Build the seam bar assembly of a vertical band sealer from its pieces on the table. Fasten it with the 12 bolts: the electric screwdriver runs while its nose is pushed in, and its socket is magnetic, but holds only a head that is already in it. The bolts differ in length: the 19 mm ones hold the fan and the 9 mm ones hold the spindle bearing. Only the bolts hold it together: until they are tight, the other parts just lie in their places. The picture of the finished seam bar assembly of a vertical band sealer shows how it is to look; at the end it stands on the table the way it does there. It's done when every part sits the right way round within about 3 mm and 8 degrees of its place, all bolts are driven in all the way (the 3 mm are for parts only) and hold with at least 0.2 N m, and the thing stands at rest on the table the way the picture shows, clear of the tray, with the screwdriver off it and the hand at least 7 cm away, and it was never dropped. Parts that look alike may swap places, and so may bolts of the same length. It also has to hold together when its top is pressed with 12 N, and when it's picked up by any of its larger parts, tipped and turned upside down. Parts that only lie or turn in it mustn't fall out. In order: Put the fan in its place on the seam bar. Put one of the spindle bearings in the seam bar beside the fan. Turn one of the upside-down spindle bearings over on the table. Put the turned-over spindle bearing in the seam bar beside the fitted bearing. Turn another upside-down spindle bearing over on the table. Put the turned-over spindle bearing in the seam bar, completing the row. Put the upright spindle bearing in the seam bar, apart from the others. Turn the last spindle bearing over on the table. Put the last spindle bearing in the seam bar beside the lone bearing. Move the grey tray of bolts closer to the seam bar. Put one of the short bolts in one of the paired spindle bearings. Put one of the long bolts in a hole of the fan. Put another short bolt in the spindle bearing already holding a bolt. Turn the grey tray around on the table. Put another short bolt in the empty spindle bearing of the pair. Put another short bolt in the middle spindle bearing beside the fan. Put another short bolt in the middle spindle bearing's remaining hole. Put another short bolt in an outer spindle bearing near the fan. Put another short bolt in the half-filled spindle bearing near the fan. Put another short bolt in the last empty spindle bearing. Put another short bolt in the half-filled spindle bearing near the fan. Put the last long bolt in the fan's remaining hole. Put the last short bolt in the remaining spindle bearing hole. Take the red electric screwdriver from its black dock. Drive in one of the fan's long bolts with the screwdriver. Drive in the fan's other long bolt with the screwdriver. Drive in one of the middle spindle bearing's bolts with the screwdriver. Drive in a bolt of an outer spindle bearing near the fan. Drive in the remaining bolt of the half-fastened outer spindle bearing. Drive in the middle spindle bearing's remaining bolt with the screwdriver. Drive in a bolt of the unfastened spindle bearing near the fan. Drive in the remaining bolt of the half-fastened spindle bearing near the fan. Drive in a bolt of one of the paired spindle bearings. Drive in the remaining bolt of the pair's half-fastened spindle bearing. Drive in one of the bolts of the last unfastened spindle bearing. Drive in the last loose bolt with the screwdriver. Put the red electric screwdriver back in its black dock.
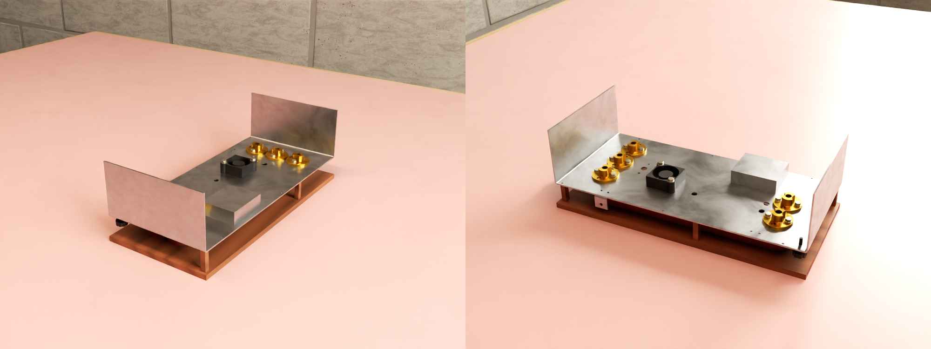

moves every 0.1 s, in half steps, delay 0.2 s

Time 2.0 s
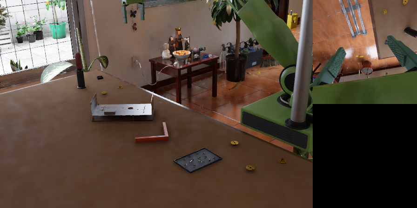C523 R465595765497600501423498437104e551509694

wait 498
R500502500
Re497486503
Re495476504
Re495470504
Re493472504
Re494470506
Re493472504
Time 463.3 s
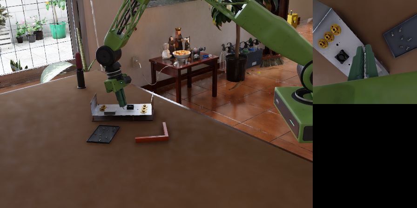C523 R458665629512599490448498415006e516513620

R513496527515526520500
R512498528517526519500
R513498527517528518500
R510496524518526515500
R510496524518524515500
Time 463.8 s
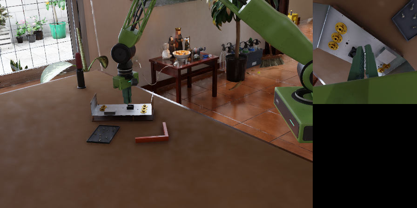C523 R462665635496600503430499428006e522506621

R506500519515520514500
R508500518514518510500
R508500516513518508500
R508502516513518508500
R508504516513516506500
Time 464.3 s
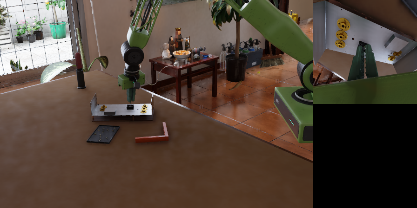C523 R465665641486597520417499445006e525503618

R505506515510512505500
R503508509508508504500
R502508506503506503500
R503506501
hold
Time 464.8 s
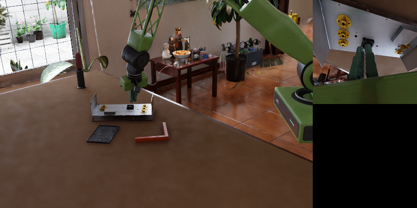C523 R466666643484594529412499453006e523504617

hold
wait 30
R498504501
R498506501
R499510498
R499510498
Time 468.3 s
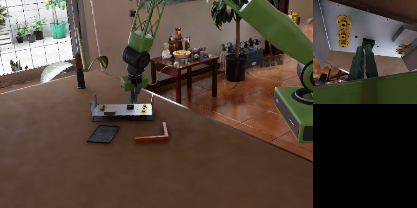C523 R466667644484594529411499454006e523505618

R499512498
R499508498
R499506498
R500504500
R500504500
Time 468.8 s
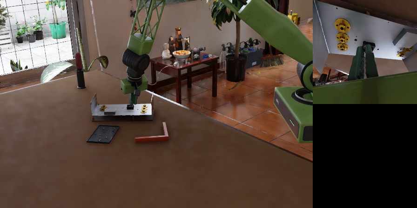C523 R466670643484594529411499454006e521506617

R500502500
R500502500
R500502500
R500502500
hold
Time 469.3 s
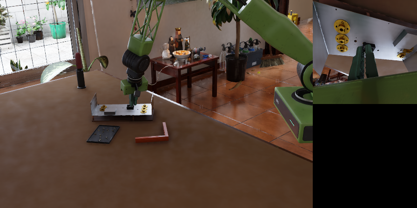C523 R466671643484594529411499454006e521507618

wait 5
R500502500
R500504500
R500506500
R501506502
R501508502
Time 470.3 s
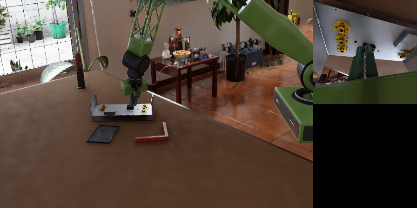C523 R466671643484594529411499453006e520507618

R500508500
R500506500
R502504499
R502504499
hold
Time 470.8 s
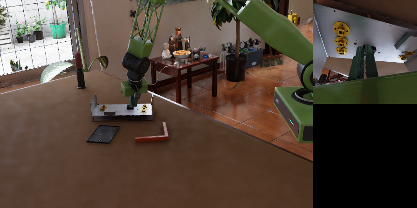C523 R466673643484594529411499453006e519509618

hold
hold
hold
hold
hold
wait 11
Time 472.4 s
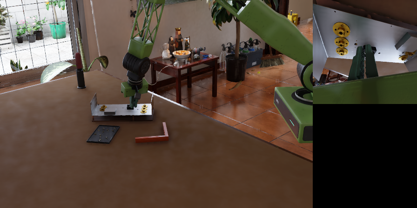C523 R466673643484594529411499454006e519509618

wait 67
R500500500500500500504
hold
hold
R500498500
R498494501
R500490500500498500500
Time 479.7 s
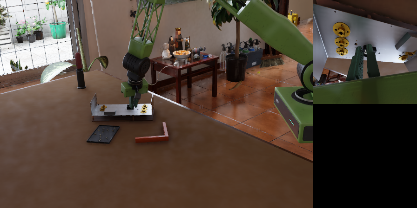C523 R466673643484594529411499454010e519508618

R499488498499496498500
R498484494497492499500
R496482493495486498500
R495482491492482496500
R493484492492478494500
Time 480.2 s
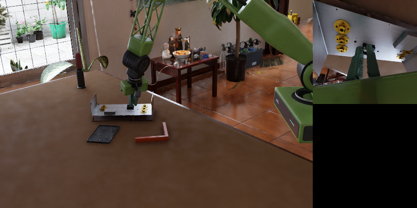C523 R466670643483595527414499449010e522506618

R495488491491478492500
R497488491491478492500
R494490489493476492524
R494490489493474492500
R492490488491474492500
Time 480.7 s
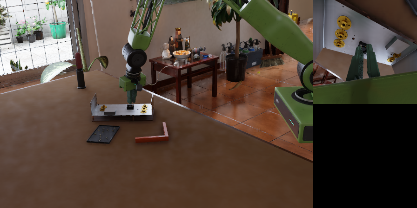C523 R464666640484597516425499434010e524503620

R492488488490472491500
R491488486490468489500
R492492484492466488500
R490492484492464488500
R490492484493464486500
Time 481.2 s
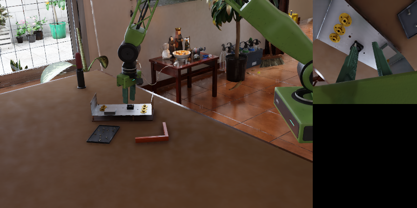C523 R462663637490599505445499416034e524503621

R491492486493466486500
R493492486495466485500
R493492486495466485500
R491492486497466484500
R491494486497468486500
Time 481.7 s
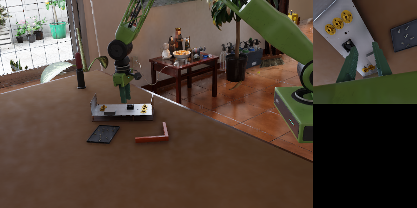C523 R460661634503600498474499403034e521506620

R493496486499468485500
R494498487499466485500
R492498488501466485500
R490496489501466485500
R490496489503466484500
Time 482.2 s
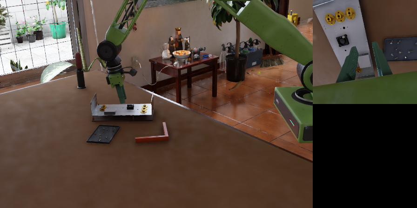C523 R457659630517599499505498400034e517511616

R490498489503466484500
R489498487506466485500
R490498489506466485500
R489498491506466485500
R489502491508466487500
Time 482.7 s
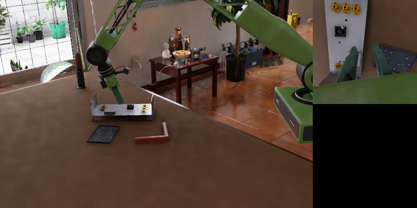C523 R454658627529595509536498407034e512516609

R489502491509466489500
R488502489509466489500
R488504489511466488500
R486506490511466488500
R486504490511466490500
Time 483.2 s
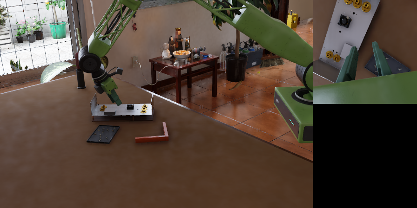C523 R450659624535590525563498422034e507521600

R487504492513466489500
R485504488514466491500
R483506489514466491500
R483506489514466493500
R483506489513466494500
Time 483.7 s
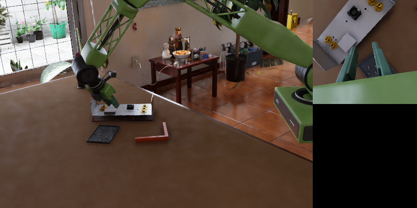C523 R446660621532583546584498445034e504525590

R483506489513466495500
R483508489515466495500
R483510487515466495500
R483510487516466497500
R483508489516466499500
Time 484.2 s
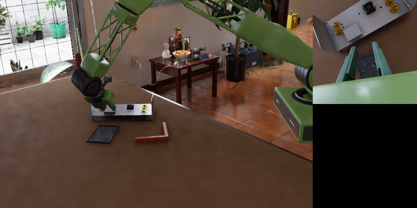C523 R443662618521576562595498470034e503527583

R483512487515466499500
R483510487515466501500
R485510488515466501500
R485512488515466501500
R483512489516466503500
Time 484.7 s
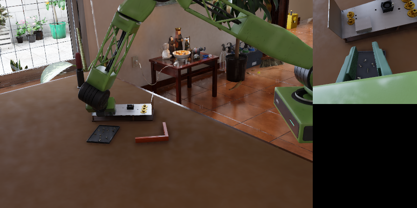C523 R438665614498564576600498504034e502530573

R483514487516466503500
R485516486515466506500
R485516486515466506500
R485518486515466506500
R485520486513466506500
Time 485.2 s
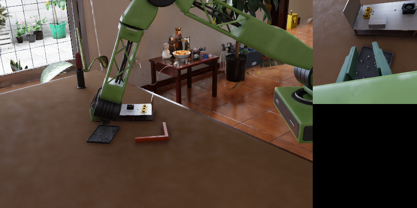C523 R434669611472553580594498534034e501534568

R485518488511470507500
R489514491509476508500
R492514494506480506500
R494510496503488503500
R497508497503494501500
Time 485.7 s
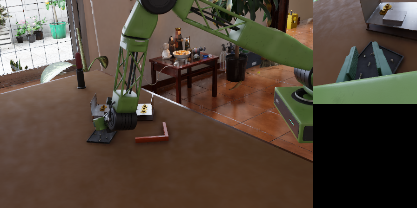C523 R431674608449543574582498558034e498539568

hold
hold
hold
hold
hold
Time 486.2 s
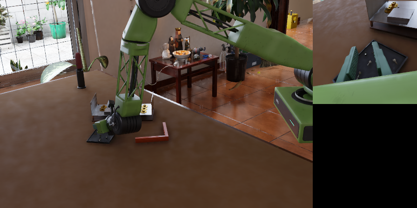C523 R431675607445541573579498561034e497541568

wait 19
R500500500500500500475
R500502500
R498504501497500499500
R498506501495500498500
R496508501495500498500
R496510499496500495500
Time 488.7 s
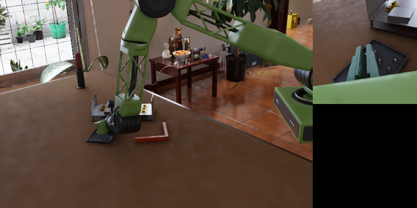C523 R430675607445543572579499561008e497540568

R494510500496500495500
R496508501495500498500
R498512501
R497512499497500499500
R497510499
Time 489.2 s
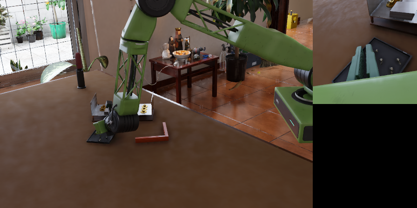C523 R429678607447547571579499561008e497541569

R498506501
R501506502
R501504502
R500502500
R500502500500500500492
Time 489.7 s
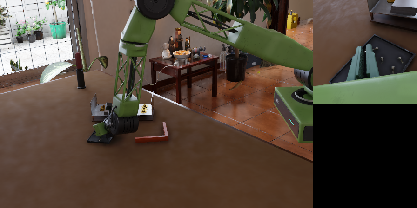C523 R429680608447547570579499561008e496542569

hold
hold
hold
hold
hold
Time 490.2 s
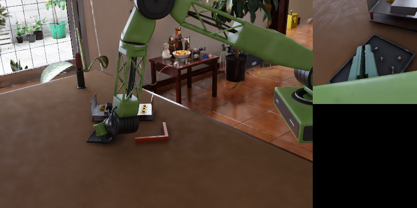C523 R429680608447547570579499561005e496542569

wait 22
R499500498
R499496498
R500490500
R499482504499500498500
R498472507494502496500
R499462511489504491500
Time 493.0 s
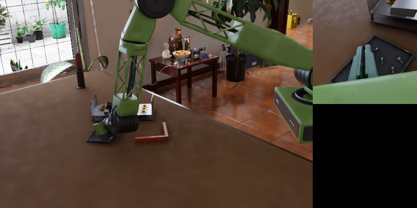C523 R429678608447548570579498561005e497540570

R501454516485506488500
R501446523480510486500
R503442527475512483500
R504438530472512480500
R503444533472512480500
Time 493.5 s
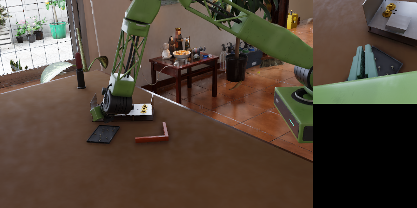C523 R429665613458563565583498556005e506524577

R501450534471512483500
R504458537471512484500
R505464539473512484500
R505474539473510484500
R505482539472510486500
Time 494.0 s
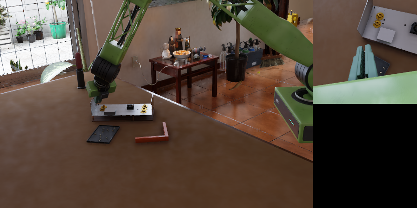C523 R430652622476583550589498546005e516510591

R507488538470512487500
R507498538470512487500
R507512540470512487500
R507522538468512488500
R503534535466512488500
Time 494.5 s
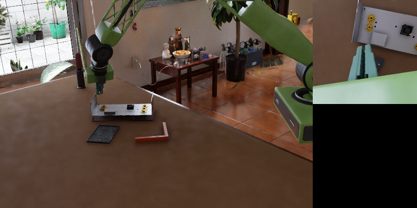C523 R431650632489595530592498539005e518508603

R503540535466512488500
R505546534467512490500
R504554530469512489500
R503554527472510493500
R501552521477508493500
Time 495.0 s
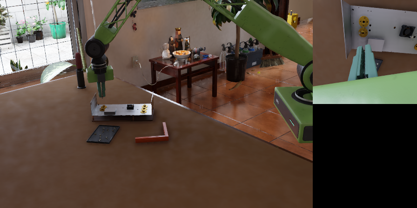C523 R432661643502600499596498527005e512518623

R503542516482506496500
R501534510489504498500
R500520506
R501510502498502501500
hold
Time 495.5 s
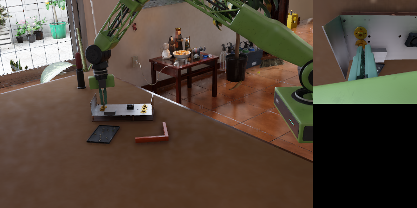C523 R432671647505599485597498523005e508528632

R500500500
hold
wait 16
R500502500
R500504500
R500508500
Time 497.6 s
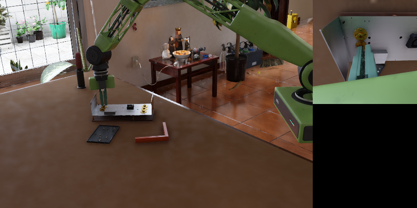C523 R432672647505599485597499522005e508528632

R500510500
R500510500
R500506500
R500504500
R500504500
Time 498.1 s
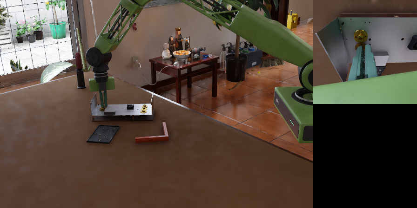C523 R432674647505599485597499522005e508529632

R500504500
R502504499
R502504499
R500504500
hold
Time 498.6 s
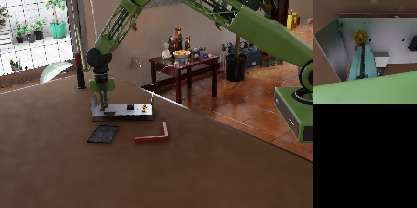C523 R432675647504599485597499522005e507530632

hold
hold
hold
hold
hold
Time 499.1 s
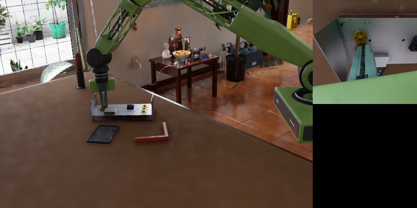C523 R432675647505599485597499522005e507530633

hold
hold
hold
hold
hold
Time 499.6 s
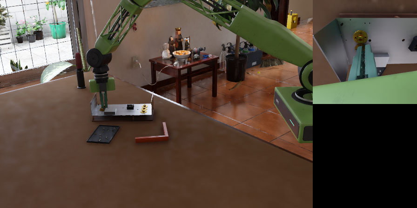C523 R432675647505599485597499522005e507530633

hold
hold
hold
hold
hold
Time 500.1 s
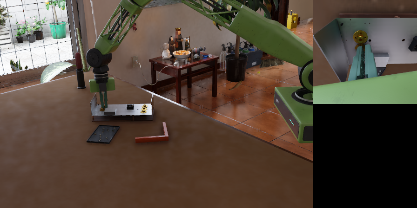C523 R432675647505599485597499522005e507530633

hold
hold
hold
hold
hold
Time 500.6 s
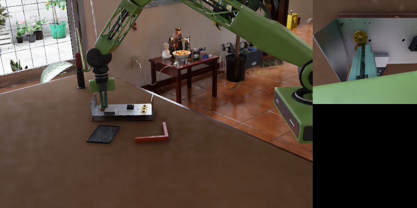C523 R432675647505599485597499522005e507530633

hold
hold
hold
hold
hold
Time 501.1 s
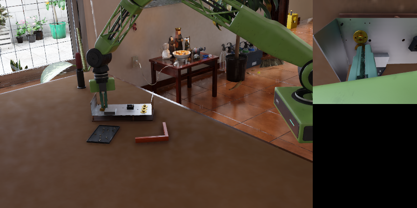C523 R432675647505599485597499522005e507530633

hold
hold
hold
hold
hold
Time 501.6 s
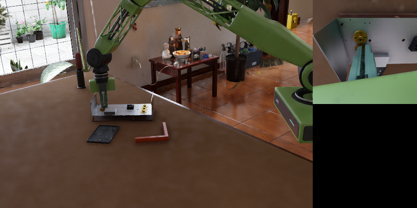C523 R432675647505599485597499522005e507530633

hold
hold
hold
hold
hold
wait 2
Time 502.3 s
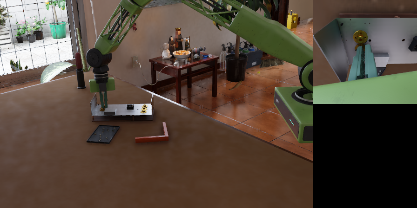C523 R432675647505599485597499522005e507530633

hold
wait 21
R500502500
R500502500500500500514
R500500500500500500504
hold
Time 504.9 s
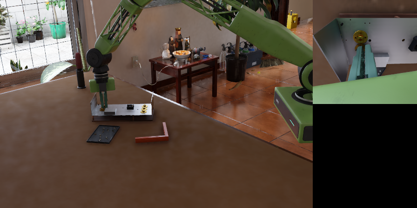C523 R432675647505599485597499522005e507530633

hold
R502498499
R499492498
R501484496
R502478487502504499500
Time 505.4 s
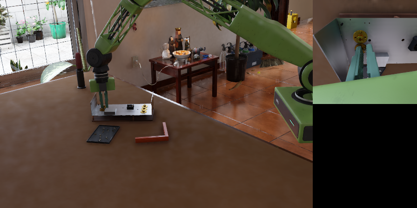C523 R432674647505599485597499522010e508529632

R502472474502508499500
R504466456504512501500
R508464442504514501500
R508464425506518500500
R508468417506522500500
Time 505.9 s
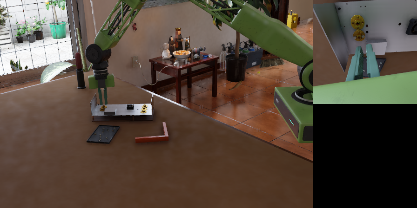C523 R433666638503599487599499514010e511522625

R508472411506522500500
R508478411506522500500
R508488411506522500500
R509500415506522500540
R508514423506518500540
